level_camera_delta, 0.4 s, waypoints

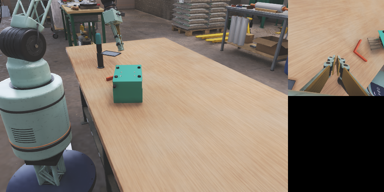R -156 415 1500, 25 91 -34, -29 -26 -92, 5. Base. Camera 538, 0 46 89, 100 0 0

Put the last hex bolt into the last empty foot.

R537476394475540474501 B500500500
